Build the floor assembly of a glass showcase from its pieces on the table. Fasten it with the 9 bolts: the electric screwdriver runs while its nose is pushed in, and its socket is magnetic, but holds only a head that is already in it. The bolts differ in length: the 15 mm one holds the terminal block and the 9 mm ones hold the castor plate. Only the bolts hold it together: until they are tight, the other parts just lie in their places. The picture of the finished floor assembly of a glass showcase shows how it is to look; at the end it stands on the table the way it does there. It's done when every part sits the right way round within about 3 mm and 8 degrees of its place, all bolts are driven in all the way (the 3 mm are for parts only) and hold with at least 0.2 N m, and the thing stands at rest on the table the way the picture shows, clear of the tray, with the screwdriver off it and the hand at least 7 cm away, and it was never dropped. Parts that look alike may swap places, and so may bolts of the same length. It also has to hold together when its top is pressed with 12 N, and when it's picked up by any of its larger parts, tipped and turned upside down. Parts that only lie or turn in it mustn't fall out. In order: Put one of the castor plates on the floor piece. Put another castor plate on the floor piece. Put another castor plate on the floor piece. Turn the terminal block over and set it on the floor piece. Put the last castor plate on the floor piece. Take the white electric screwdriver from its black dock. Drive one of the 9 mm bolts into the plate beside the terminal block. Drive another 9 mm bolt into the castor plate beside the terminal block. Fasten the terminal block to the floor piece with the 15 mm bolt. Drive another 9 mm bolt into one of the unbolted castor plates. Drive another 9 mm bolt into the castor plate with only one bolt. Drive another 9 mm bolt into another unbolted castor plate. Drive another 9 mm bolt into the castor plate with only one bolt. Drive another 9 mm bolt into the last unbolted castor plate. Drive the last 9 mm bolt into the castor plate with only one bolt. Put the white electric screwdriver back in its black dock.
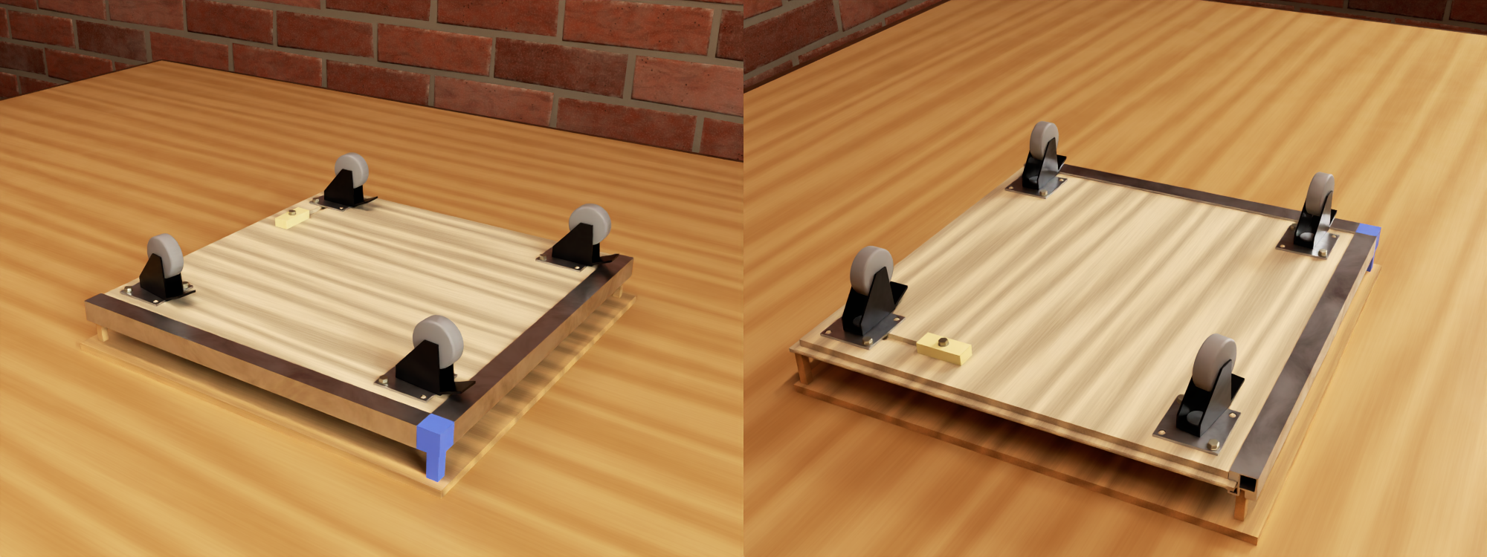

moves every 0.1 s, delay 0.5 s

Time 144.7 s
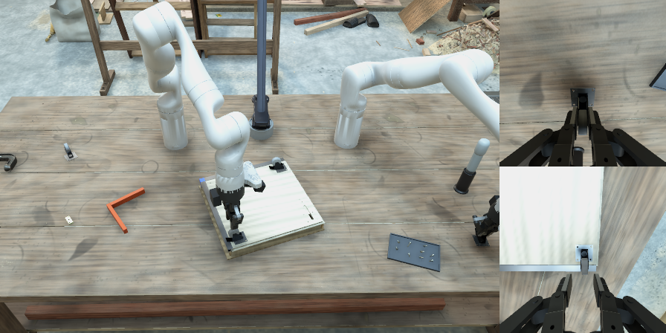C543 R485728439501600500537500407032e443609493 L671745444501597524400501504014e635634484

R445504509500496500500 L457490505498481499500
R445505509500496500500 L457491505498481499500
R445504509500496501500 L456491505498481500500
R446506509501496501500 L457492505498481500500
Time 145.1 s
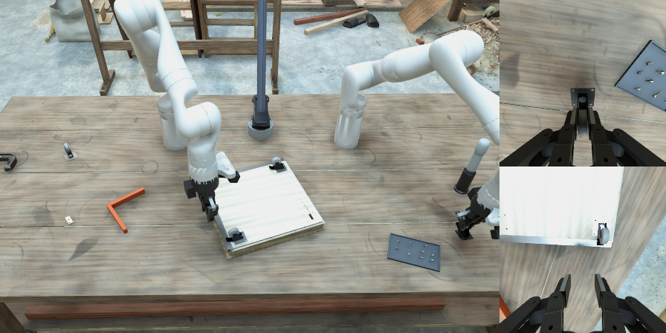C543 R467725443501600500541500409046e432603499 L655740445498598520402502480014e627623488

R446507509500497500500 L457492505498481500500
R445509510500497500500 L456494505498481500500
R446509511500496500500 L457493505498481500500
R446510510501496500500 L457494506499481501500
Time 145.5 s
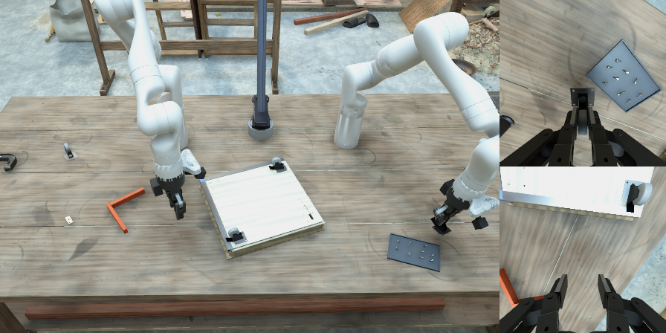C543 R444727447501600500547500412045e419599505 L637736447495599515411503454014e616614493

R445511509501496500500e477503506 L456494505499481501500
R445512510500496501500 L456495505499481501500
R446512510500496501500 L457496505499481502500
R446513510500497500500 L457497505499481502500
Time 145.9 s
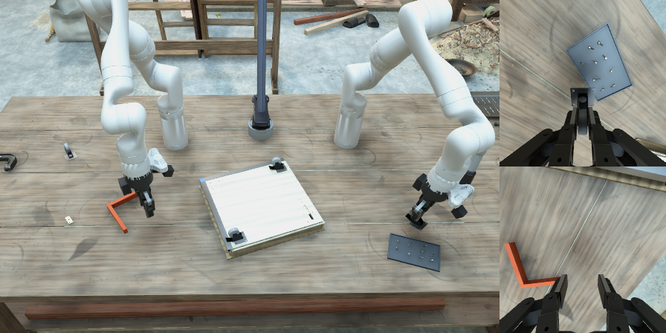C543 R421730451500600500551500414045e408598510 L619733449491599510428501431014e605607498

R446514509500497500500 L457497505500481502500
R446515508500496500500 L456497505500481502500
R447517509500496500500 L457498505500482502500
R446517509500497501500 L457499505500482503500
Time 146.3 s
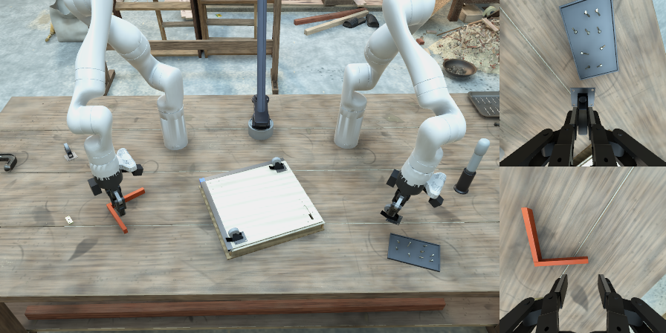C543 R398734455500600501557500418045e397599513 L601731452488599506450499414014e596601504

R449517508500497501500 L458499505500481503500
R459514506500497501500 L459499505500481503500
R471510505500498500500 L458501506500482503500
R485505502 L458501505500482503500
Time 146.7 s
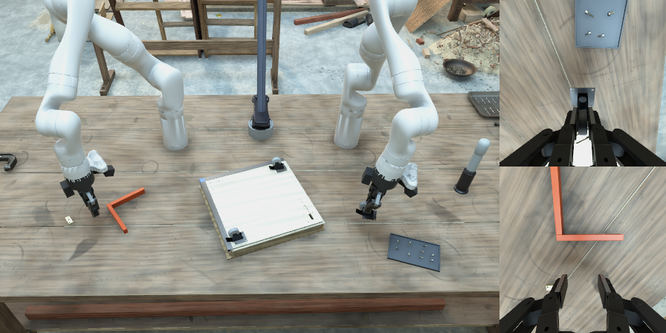C543 R376741459501600501561500421045e384603515 L583730454484599501476497403014e587598509

L458501505501482504500
R499500500500500501500 L463504504501484504500
L469508503501486503500
L477512503501490502500
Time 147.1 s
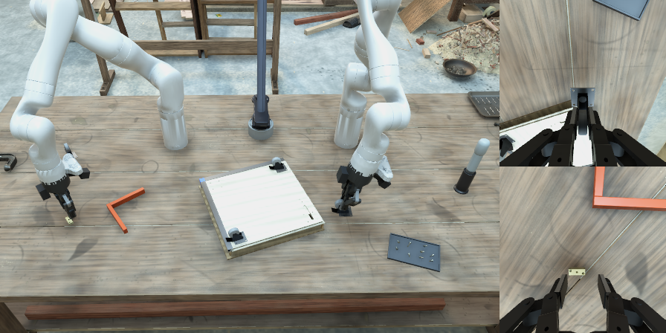C543 R357747463500600501565501424045e372610517 L566730456481598497503497400014e579596514

L486515502500494502500
L494514500
L499511500
L500505500
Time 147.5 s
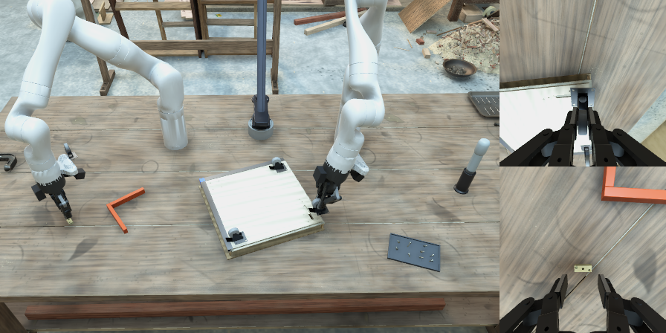C543 R354748463500600501565501424045e369611518 L550732458477597492527499404014e572595517

hold
L500501500
hold
hold
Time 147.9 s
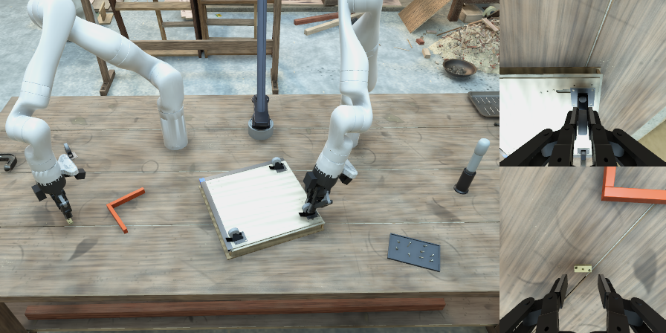C543 R354748463500600501565501424045e370611517 L544738459476597491535500406014e568598515

hold
hold
hold
hold
hold
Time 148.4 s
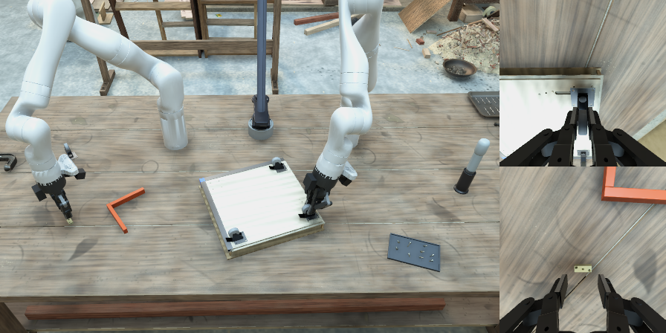C543 R354748463500600501565501424045e370611517 L544739459476597491535500406014e569598514

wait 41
R500501500
R500504499 L500501500500499500500
R500508500 L500502500
R500511500 L500503500
R500514500 L500503500
R501515500 L500503500
R500513500 L500503501
R500511500 L500503500
R500508500 L500503500
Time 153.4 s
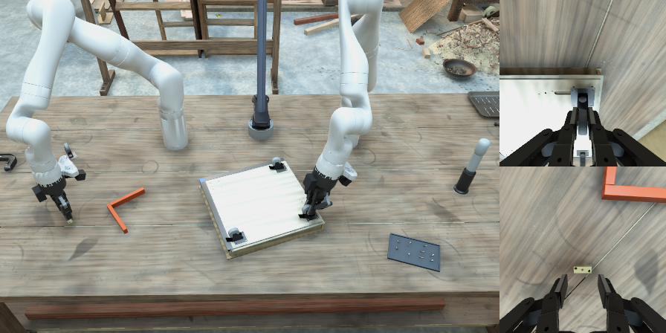C543 R354749463500600501565501424045e369612517 L544739459476597491535500406014e568598513

R500504501
R500502500 L499501501500500499500
hold
L500501501500500500500
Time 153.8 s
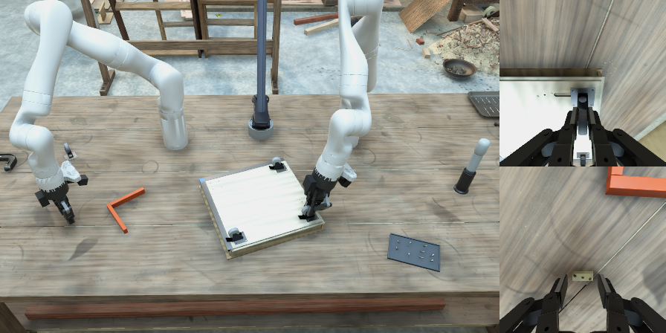C543 R354755463500600501565501424046e367615514 L544740459476597491535500406014e568599513

L500501500
hold
R500499500500500500460
R500499500500500500460
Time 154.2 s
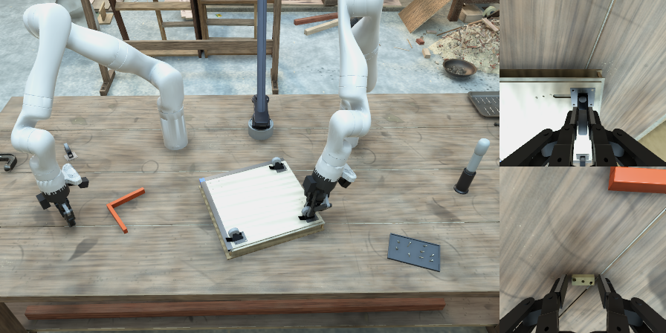C543 R354757463500600501565501424045e367616513 L544741459477597491535499407014e568599512

R500500500500500500460
R500500500500500500460
hold
hold
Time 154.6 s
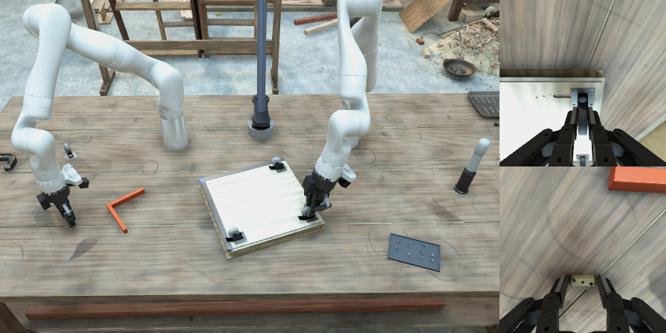C543 R354758463500600501565501424046e367616513 L544741459477597491536499407014e568599512

hold
hold
hold
hold
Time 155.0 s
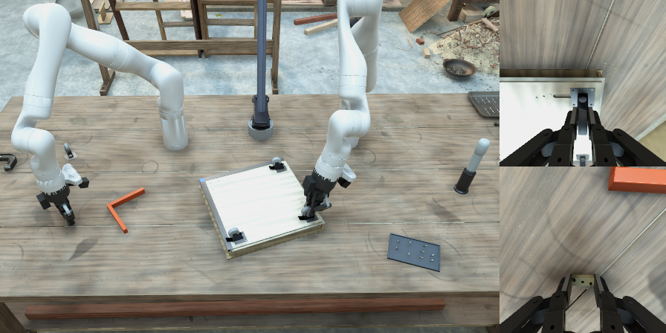C543 R354757463500600501565501424032e367616513 L544741459477597491535499407014e568599512

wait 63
L500501500500500500518
hold
hold
hold
hold
hold
R500498500 L500497500
R500493500 L501493501
R501484499 L501486501
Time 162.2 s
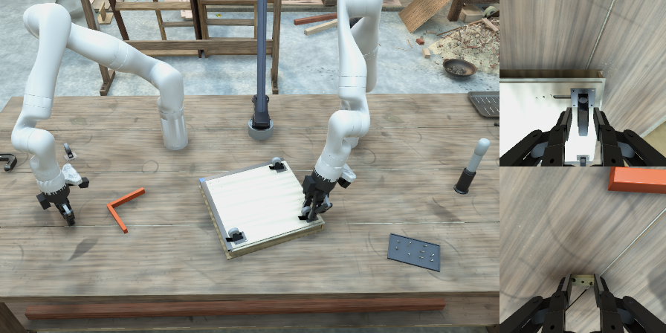C543 R354757463500600501565501424032e367616513 L544741459477597491535500406032e568599512

R504476500500501499500 L502478502500501502500
R511471501500504496500 L499472503499503504500
R520470503501507493500 L496470504498505507500
R529471504501510490500 L491474505498507510500
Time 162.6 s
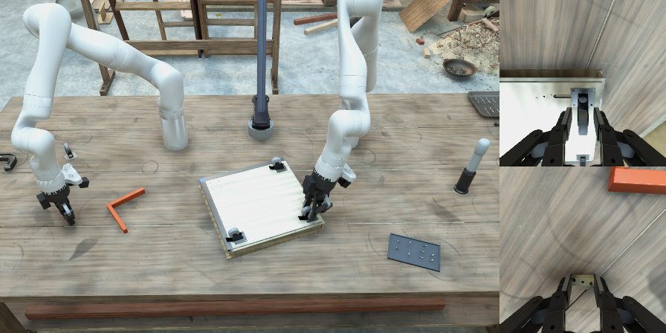C543 R354757463500600501565501424032e367616513 L544741459476597491536499407033e568599512

R537474505502513488500 L489478505498508512500
R541476506503515487500 L487481506497509512500
R544477504503514486500 L487483505496508513500
R543478504504514485500 L488485505496508513492
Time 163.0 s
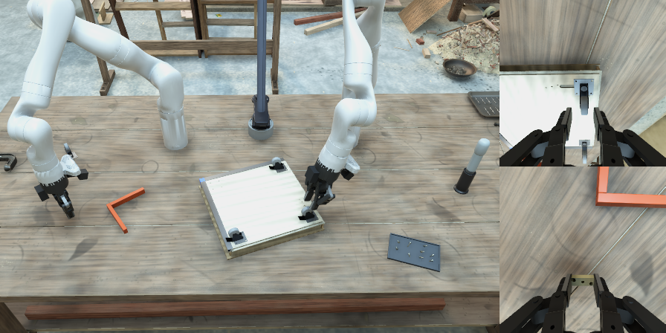C543 R357747464503600501562499422032e369611518 L544731460472596490533500406032e571595518

R543479505505514485500 L488486505496508513500
R542480505506514486500 L488486506496507513500
R542481504506514486500 L488487506495507512500
R542482504507514485500 L488488505495507512500
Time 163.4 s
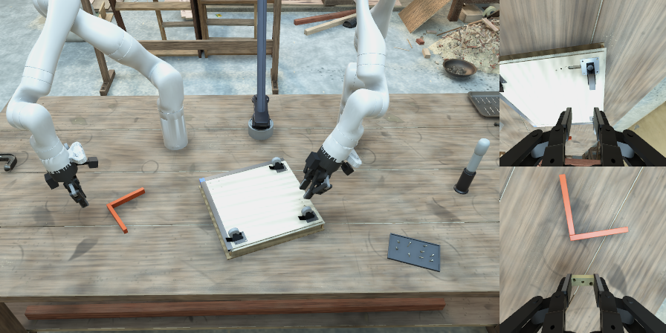C543 R373736465519598501546492411032e372606524 L539722462457590490522500402032e580592522

R543483505507514485500 L487489506495507513500
R543484505508513486500 L488491506495506513500
R543485506508513486500 L488492506494506513500
R543485505509512486500 L488493505494506513500
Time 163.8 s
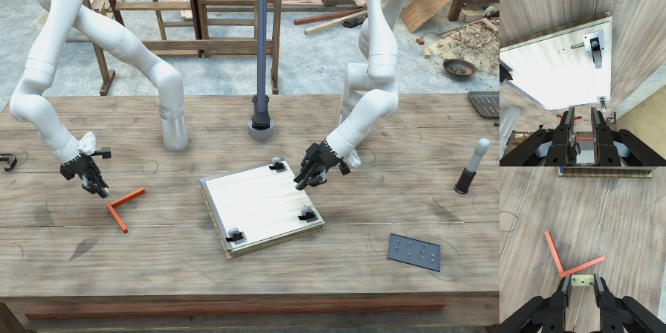C543 R391727467538592502525492404032e374604527 L534716465440580491511498401024e587591522

R542486505510512486500e501501497 L488493505494506513500
R542488504510511486500 L488494506493505513500
R542489505510511486500 L488495506493505513500
R543490505511510486500 L488496506493505513500
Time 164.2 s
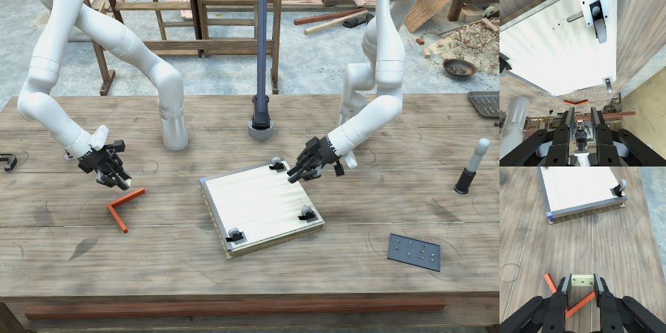C543 R409720469556583502505499400032e375603528 L529711467427568492502491400024e592593519

R542492505512509486500 L488497505493505512500
R542493505512509486500 L488498506493504513500
R542493505512509486500 L488498505493504513500
R542494506513508487500 L489500505492503513500
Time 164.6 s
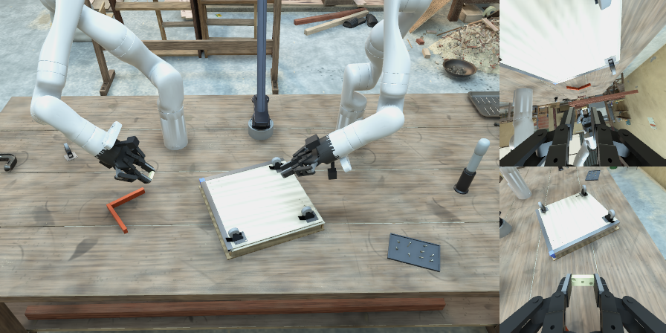C543 R427714470571570502489513401032e375603527 L524708470415553493497481402024e597596512

R541496505513507487500 L488500505492503513500
R541497505514507486500 L488502506492503513500
R542498505514507486500 L487503507492503514500
R542499505514506487500 L487504506492502513500
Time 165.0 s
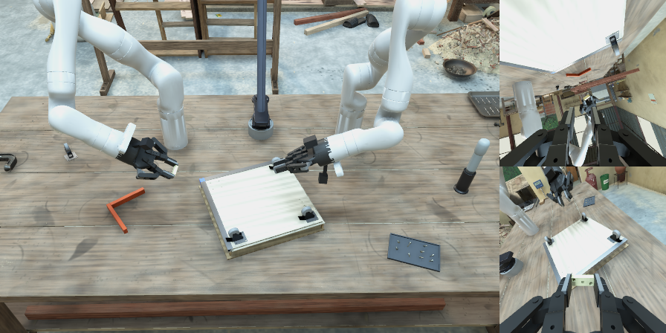C543 R445710472584555502481533407032e373606524 L519707472407536495494471405024e602603502

R542500506514505487500 L487504505493501512500
R541501506515504487500 L486503503495501509500
R542503506515503487500 L486503502497500506500
R540504505514503487500 L488501502498500503500
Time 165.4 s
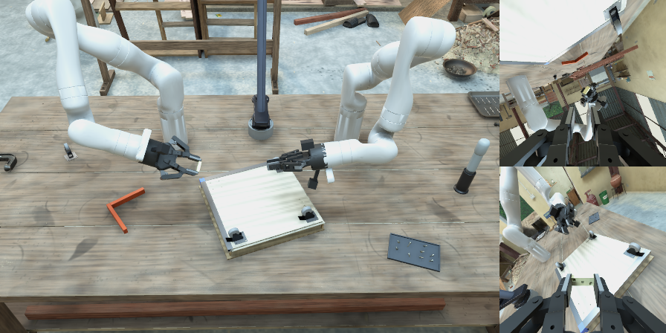C543 R463708474593537502480554418032e369612516 L514707475402518496496459409024e607615489

R539504505514502487500 L492500501
R532504504512502490500 L496500500
R523504504509501493500
R513503502505501496500
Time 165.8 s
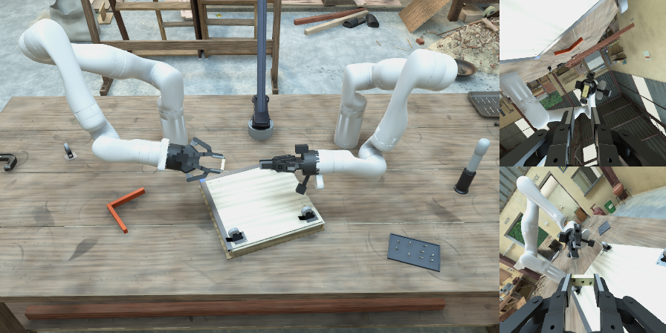C543 R480707476598519502487573433032e364625504 L508708476400502497501451413024e609630477

R505502501502500498500
hold
hold
R500500500
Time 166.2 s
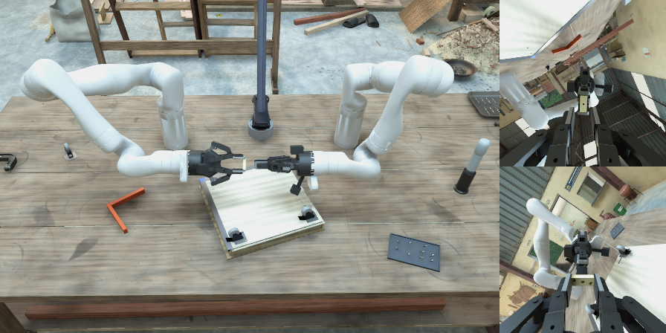C543 R495709477600502501499585447032e363646489 L505709477400500497502450414024e607633475

hold
hold
hold
hold
hold
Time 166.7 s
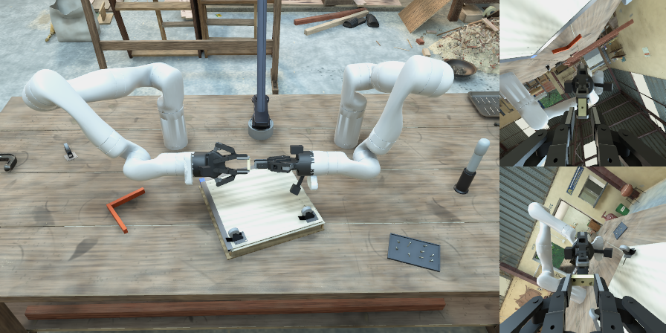C543 R497709478600499501501587450032e363651486 L505709477400501497502450413025e607633475

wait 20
L499500500
L498500500
L495500500
L493500500
L491500501500501500500
L492500501
L494500500
L496500499
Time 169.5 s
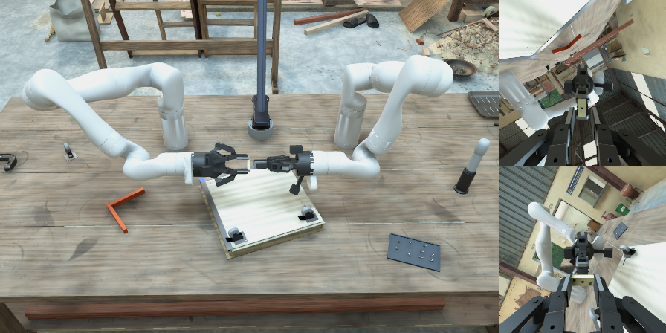C543 R497709478600499501501587450032e363651486 L505709477400501497502450414024e607633475

L497501500
hold
L500500500
hold
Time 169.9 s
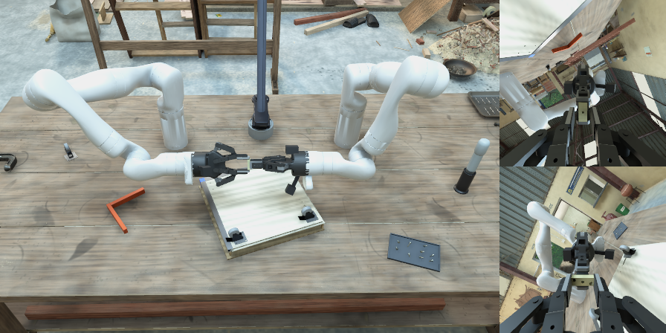C543 R497709478600499501501587450032e363651486 L501709477400501498501450413025e604634474

L500499500500500500476
L500500500
hold
hold
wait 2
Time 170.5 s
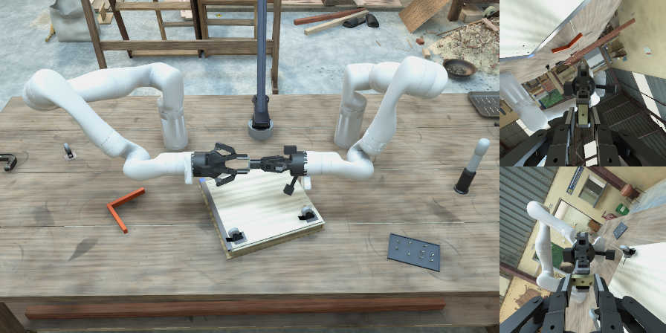C543 R497709478600499501501587450032e363651486 L500709477400501498501450413024e604634474

hold
hold
hold
hold
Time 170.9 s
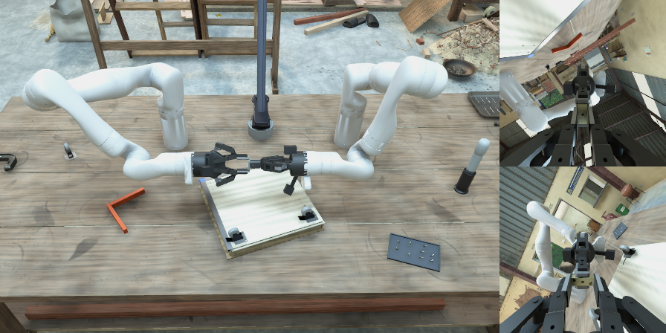C543 R497709478600499501501587450032e363651486 L500709477400501498501450413012e604634474

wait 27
R500500500500500500514
R500500500500500500513
hold
hold
R499500500
R495500500
R487500499
R478500498
